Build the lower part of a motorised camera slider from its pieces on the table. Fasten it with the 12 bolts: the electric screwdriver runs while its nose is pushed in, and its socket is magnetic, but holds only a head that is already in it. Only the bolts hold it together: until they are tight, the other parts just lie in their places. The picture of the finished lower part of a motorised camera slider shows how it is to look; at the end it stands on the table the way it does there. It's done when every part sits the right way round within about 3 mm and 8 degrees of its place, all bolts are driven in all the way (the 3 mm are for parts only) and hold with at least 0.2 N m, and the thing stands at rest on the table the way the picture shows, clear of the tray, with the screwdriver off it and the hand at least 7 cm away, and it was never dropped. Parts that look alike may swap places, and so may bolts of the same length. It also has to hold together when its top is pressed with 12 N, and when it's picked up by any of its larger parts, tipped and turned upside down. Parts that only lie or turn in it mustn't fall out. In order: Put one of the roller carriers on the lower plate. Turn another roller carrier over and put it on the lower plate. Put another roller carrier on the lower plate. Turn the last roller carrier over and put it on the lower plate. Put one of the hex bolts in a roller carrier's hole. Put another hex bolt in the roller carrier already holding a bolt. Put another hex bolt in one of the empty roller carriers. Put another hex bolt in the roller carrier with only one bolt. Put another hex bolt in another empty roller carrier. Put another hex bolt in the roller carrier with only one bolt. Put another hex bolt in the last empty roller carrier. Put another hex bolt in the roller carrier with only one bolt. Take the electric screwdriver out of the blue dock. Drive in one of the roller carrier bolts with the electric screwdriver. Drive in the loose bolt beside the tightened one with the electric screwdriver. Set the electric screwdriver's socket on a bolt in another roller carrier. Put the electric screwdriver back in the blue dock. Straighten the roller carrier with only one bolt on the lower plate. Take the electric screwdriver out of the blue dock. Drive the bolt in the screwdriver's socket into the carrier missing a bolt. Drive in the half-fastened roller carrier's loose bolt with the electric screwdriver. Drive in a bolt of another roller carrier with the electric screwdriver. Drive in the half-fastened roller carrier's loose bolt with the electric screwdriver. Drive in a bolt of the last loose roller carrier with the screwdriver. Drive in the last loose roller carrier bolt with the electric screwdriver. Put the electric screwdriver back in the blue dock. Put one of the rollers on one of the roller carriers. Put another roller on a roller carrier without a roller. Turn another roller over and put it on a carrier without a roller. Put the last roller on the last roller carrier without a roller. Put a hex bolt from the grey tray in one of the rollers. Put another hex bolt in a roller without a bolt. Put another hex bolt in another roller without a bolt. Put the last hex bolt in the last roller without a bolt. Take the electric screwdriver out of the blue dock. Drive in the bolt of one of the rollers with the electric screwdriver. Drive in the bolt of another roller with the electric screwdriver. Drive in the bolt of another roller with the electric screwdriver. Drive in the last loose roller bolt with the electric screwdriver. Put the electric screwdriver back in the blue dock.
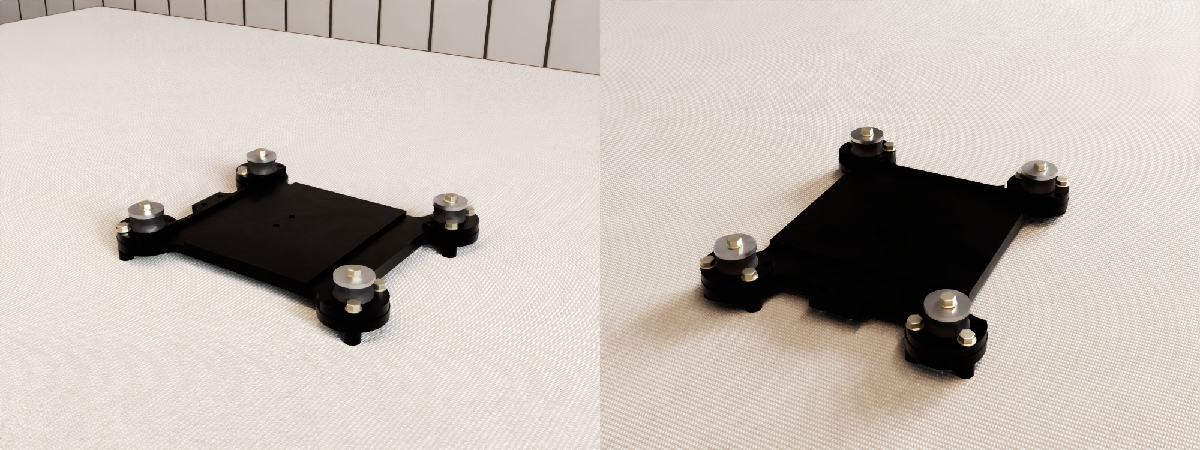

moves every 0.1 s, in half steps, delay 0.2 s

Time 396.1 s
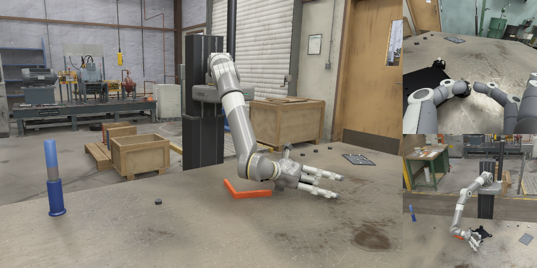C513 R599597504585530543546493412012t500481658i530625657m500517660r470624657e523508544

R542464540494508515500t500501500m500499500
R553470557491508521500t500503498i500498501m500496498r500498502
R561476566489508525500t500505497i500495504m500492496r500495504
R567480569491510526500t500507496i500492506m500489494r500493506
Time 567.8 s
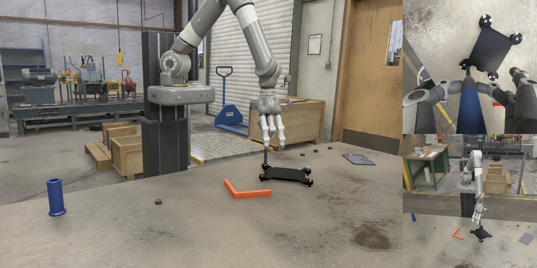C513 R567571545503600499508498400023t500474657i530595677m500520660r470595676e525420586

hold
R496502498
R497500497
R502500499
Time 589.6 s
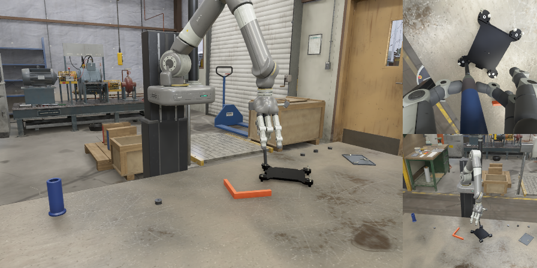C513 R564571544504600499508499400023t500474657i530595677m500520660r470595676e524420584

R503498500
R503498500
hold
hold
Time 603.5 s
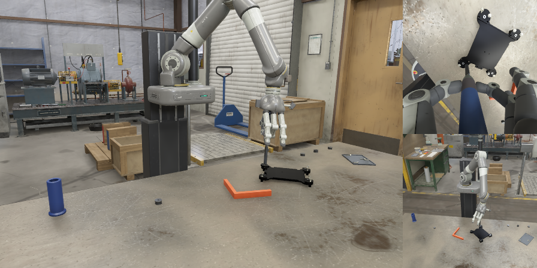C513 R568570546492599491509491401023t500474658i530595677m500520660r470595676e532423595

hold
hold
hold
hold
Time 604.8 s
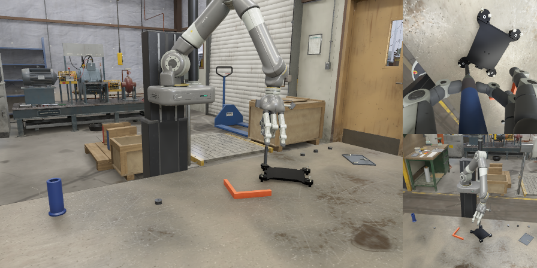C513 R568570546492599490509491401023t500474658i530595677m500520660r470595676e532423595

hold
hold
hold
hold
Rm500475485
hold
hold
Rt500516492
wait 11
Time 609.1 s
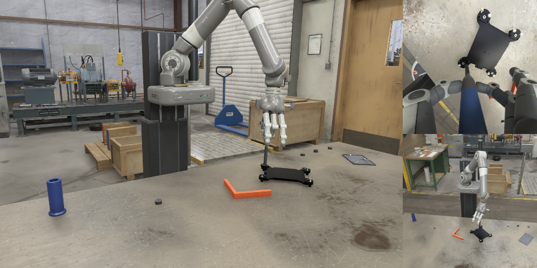C513 R568570546492599490509491401023t500474658i530595677m500520660r470595676e532423595

hold
hold
hold
hold
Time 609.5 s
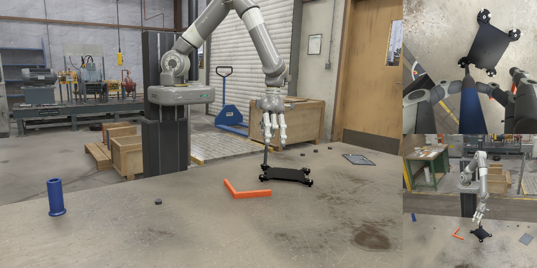C513 R568570546492599490509491401023t500474658i530595677m500520660r470595676e532423595

hold
hold
hold
hold
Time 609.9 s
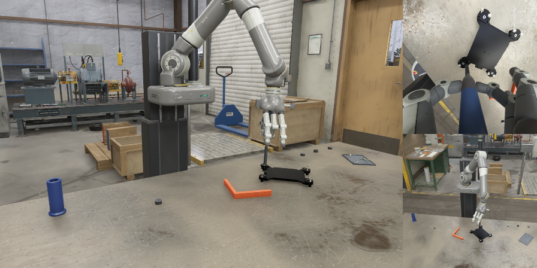C513 R568570546492599490509491401023t500474658i530595677m500520660r470595676e532423595

hold
hold
hold
hold
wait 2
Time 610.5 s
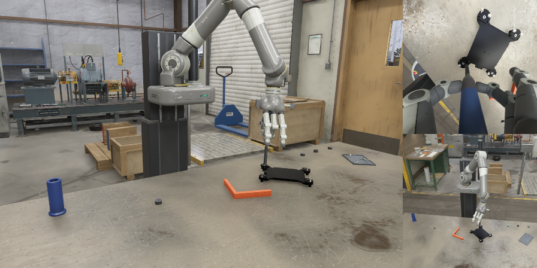C513 R568570546492599490509491401023t500474658i530595677m500520660r470595676e532423595

Rt500516491
hold
hold
Rm500476486
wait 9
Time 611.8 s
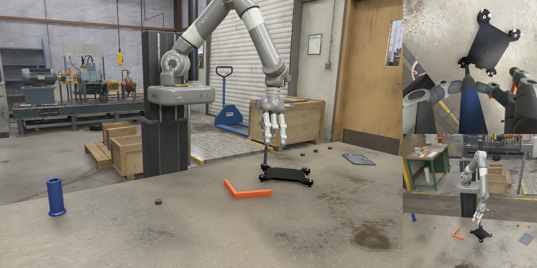C513 R568570546492599490509491401023t500474658i530595677m500520660r470595676e532423595

hold
hold
hold
hold
hold
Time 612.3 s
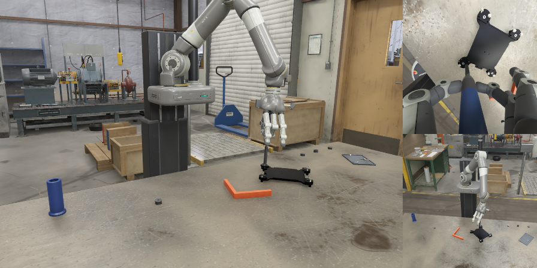C513 R568570546492599490509491401023t500474658i530595677m500520660r470595676e532423595

hold
hold
hold
hold
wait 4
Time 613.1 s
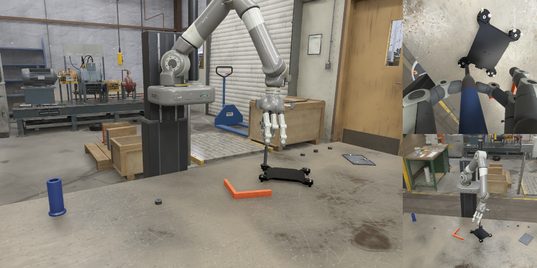C513 R568570546492599490509491401023t500474658i530595677m500520660r470595676e532423595

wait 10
R501494502
hold
R501494502
R501494502
hold
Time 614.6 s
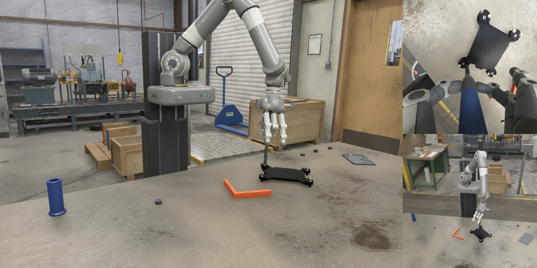C513 R568570546492599490509491401023t500474658i530595677m500520660r470595676e532423595

hold
hold
hold
hold
hold
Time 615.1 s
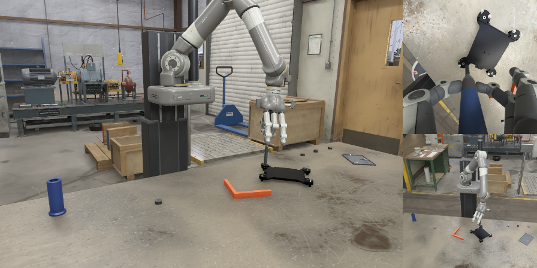C513 R569570546492599490509491401023t500474658i530595677m500520660r470595676e532423596

hold
hold
hold
hold
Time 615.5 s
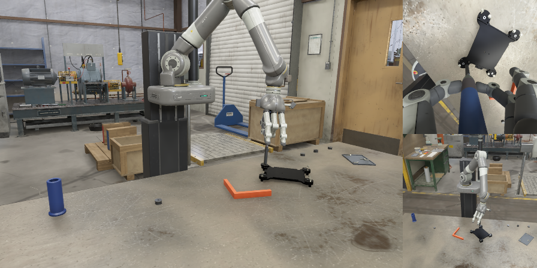C513 R569570546492599490509491401023t500474658i530595677m500520660r470595676e532423596

hold
hold
hold
hold
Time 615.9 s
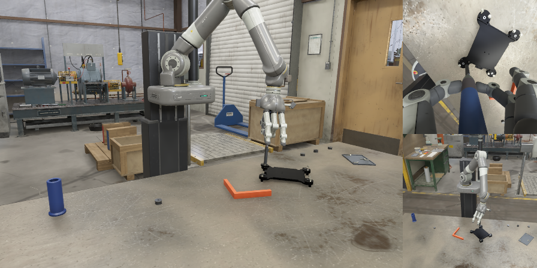C513 R569570546492599490509491401023t500474658i530595677m500520660r470595676e532423596

hold
hold
hold
hold
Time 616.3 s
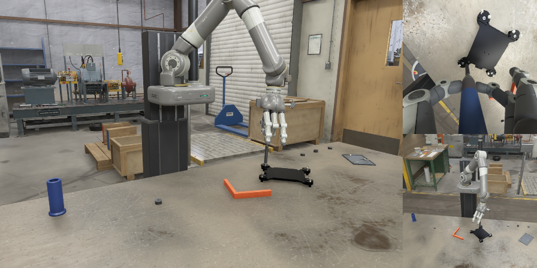C513 R569570546492599490509491401023t500474658i530595677m500520660r470595676e532423596

hold
hold
hold
hold
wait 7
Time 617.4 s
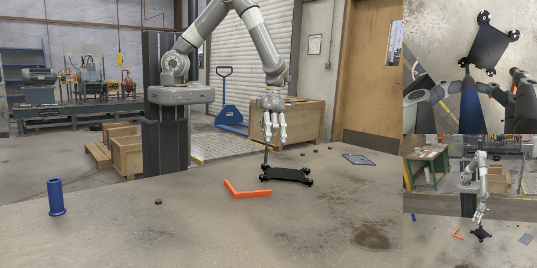C513 R569570546492599490509491401023t500474658i530595677m500520660r470595676e532423596

hold
hold
hold
hold
hold
Rm500476487
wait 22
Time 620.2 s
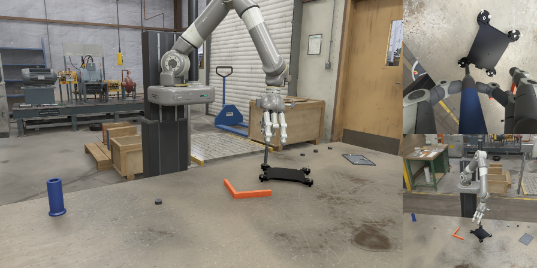C513 R569570546492599490509491401023t500474658i530595677m500520660r470595676e532423596

hold
hold
hold
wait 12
R500494500
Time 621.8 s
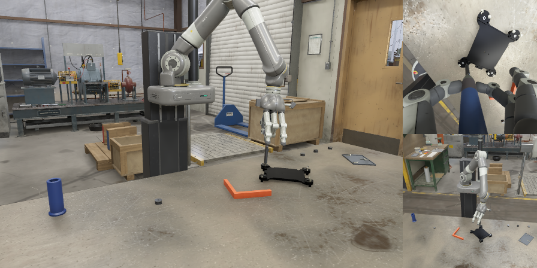C513 R569570546492599490509491401023t500474658i530595677m500520660r470595676e532423596

R500490500
R498488501
R498486501
R500482500
R500476500
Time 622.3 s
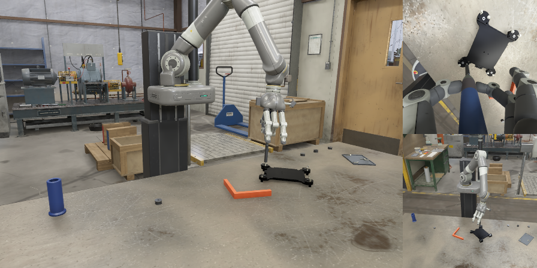C513 R569568546492599490509491401023t500474658i530595677m500520660r470595676e530421596

R499468498t500516491
R491462489500498503500
R475462464499494508500
R461468441499490511500
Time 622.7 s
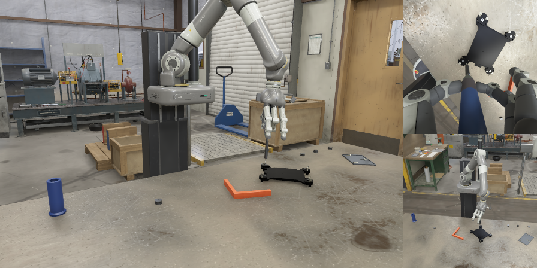C513 R568562546492599490509491401023t500474658i530595677m500520660r470595676e526418597

R451472426500488513500
R447476422500486516500
R446482420499486517500
R446488420497486515500
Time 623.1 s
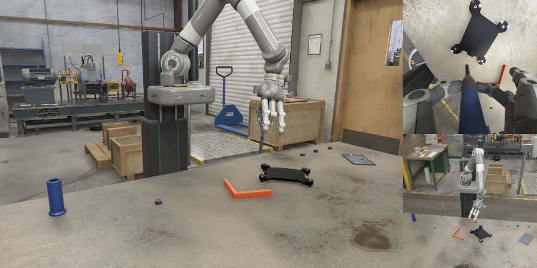C513 R561556534486598489517492402023t500474658i530595677m500520660r470595676e524417594

R444494419496486517500
R443498417494486515500
R444498419494486515500
R444500421494484515500
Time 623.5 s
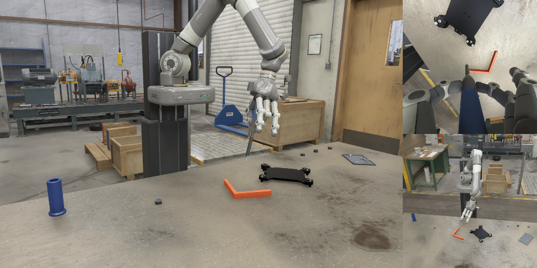C513 R548553516475596486529493404023t500474658i530595677m500520660r470595676e525420587

R445506423494484515500
R448514423493486514500
R451522426495488512500
R453532432495488512500
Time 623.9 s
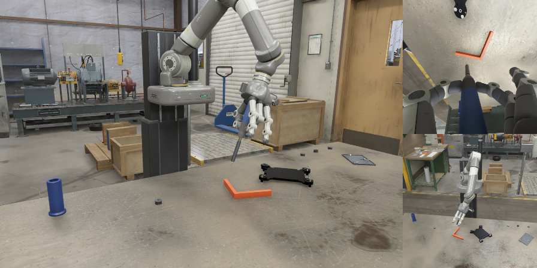C513 R533554496465591478542494409023t500474658i530595677m500520660r470595676e528426577

R457542437493488511500
R462548443492488509500
R465548449494490508500
R471542456495490507500
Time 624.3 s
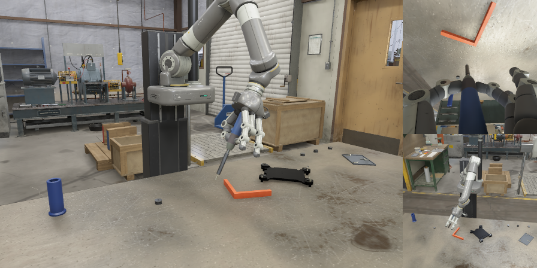C513 R523563481459587472550495414023t500474658i530595677m500520660r470595676e533435568

R480528470495492504500
R490514485
R496504495
hold
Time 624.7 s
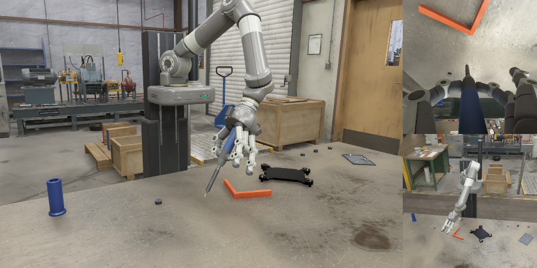C513 R517571472457584467555496417023t500474658i530595677m500520660r470595676e536442563

hold
hold
hold
hold
hold
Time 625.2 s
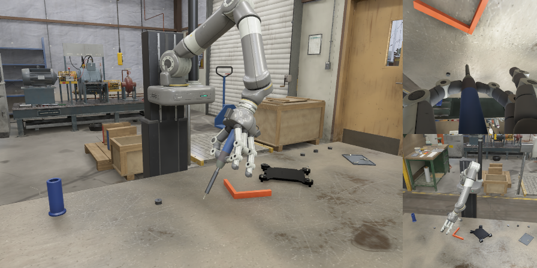C513 R517571472458584466556495417023t500474658i530595677m500520660r470595676e536442563

hold
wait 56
R500502500
R500510500503496500500
R500520500504494502500
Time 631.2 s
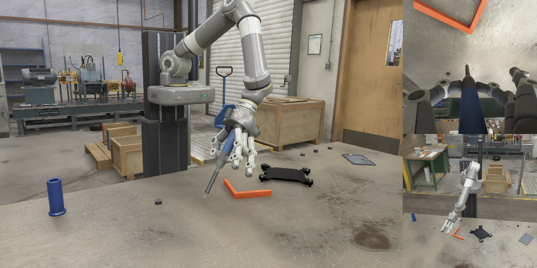C513 R517571472458584466556495417023t500474658i530595677m500520660r470595676e536442563

R500522500504494502500
R501520502503496500500
R501512502503498500500
R500506503
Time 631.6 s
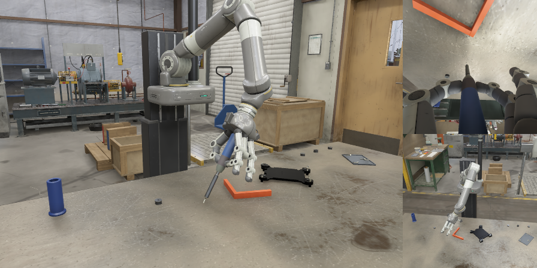C513 R517575472458584467558497419023t500474658i530595677m500520660r470595676e536444561

R501504502
hold
R501502502
R503502503
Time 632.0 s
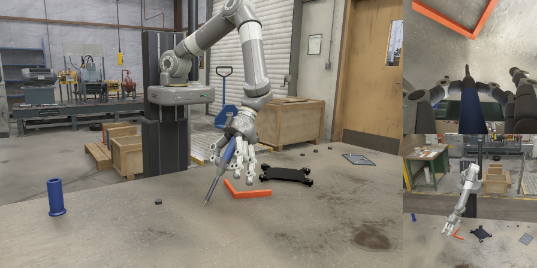C513 R517578472458585468559499419023t500474657i530595677m500520660r470595676e536446560

R504502502
R503502500t500516491
R501502502
R501502502
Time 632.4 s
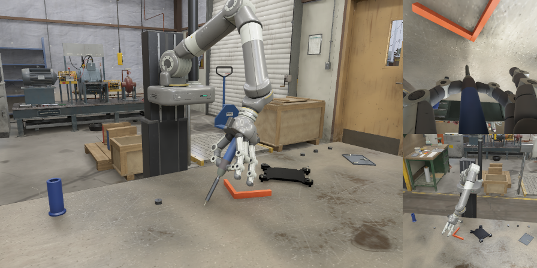C513 R518578472458585468559499419023t500474657i530595677m500520660r470595676e537446560

R501502502
R503504500
R503504500
R503504500
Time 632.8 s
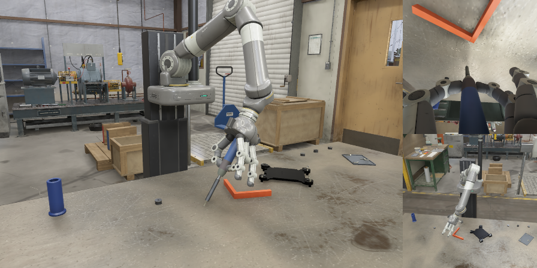C513 R518579473458585468559499419023t500474657i530595677m500520660r470595676e537446561

R501504502
R501504502
R500504500
R500504500
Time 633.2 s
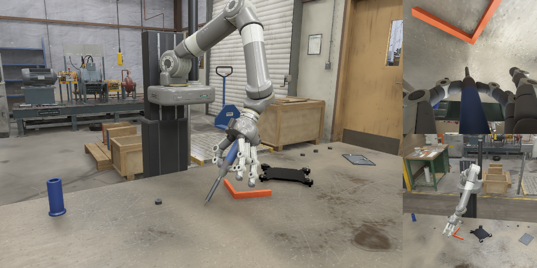C513 R519579473458585468559499419023t500474657i530595677m500520660r470595676e538447561

hold
hold
hold
hold
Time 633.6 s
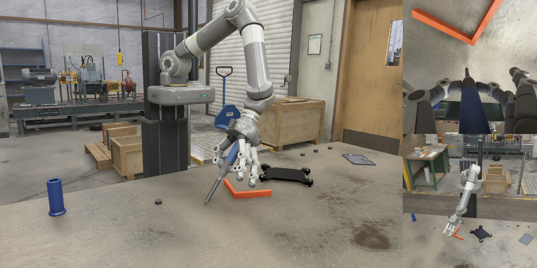C513 R519580473457584468559499419023t500474657i530595677m500520660r470595676e538447561

R499502498
hold
hold
hold
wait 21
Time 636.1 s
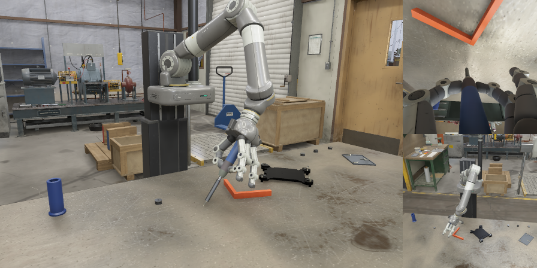C513 R519580473457584468559499419023t500474657i530595677m500520660r470595676e538447561

hold
hold
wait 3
R499498498
R496496498
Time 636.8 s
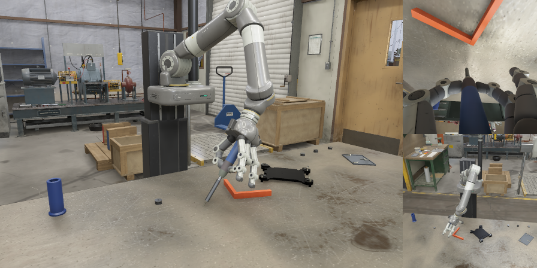C513 R519580473458584467559499419023t500474657i530595677m500520660r470595676e538447561

R495494497
R495492497
R496492498
R496490498
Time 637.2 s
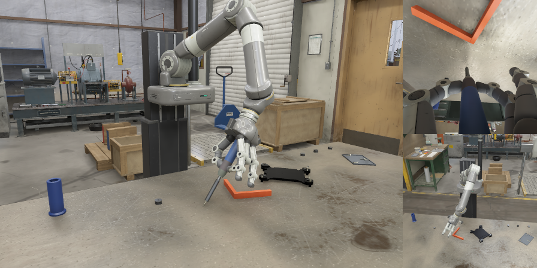C513 R518579473458585468559499419023t500474657i530595677m500520660r470595676e537447561

R495490497
R493490495
R495486497
R497482500
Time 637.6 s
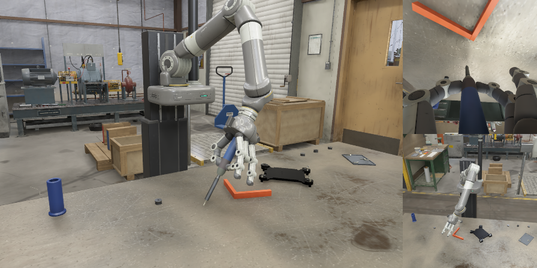C513 R517577472458585468559499419023t500474657i530595677m500520660r470595676e537446560

R498480501
R500482500
R500488500
hold
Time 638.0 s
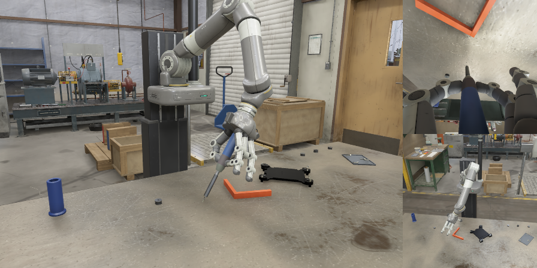C513 R517573472458585468559498419023t500474657i530595677m500520660r470595676e535443561

hold
hold
hold
hold
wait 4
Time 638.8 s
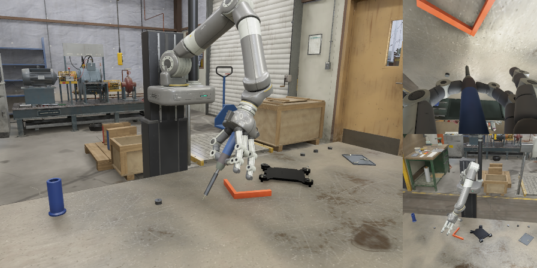C513 R517573472458585468559499419023t500474657i530595677m500520660r470595676e535442561

hold
hold
hold
hold
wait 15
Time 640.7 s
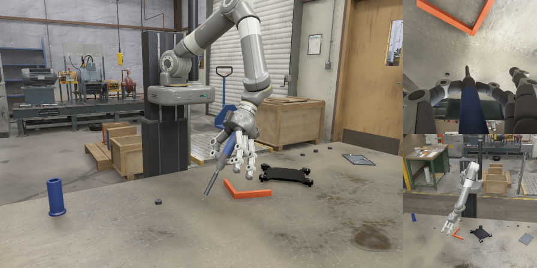C513 R517573472458585468559499419023t500474657i530595677m500520660r470595676e535442561

hold
hold
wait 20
R500494500
R497480500
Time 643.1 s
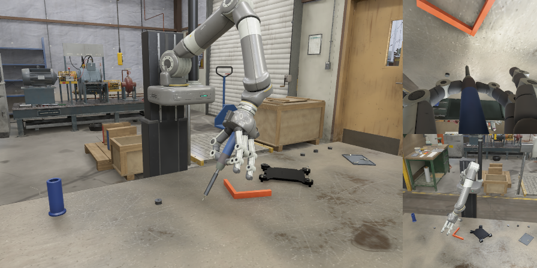C513 R517573472458585468559499419023t500474657i530595677m500520660r470595676e535442561

R489468499500504497500
R459466495503514495500
R426470489505522493500
R409472485505526490500
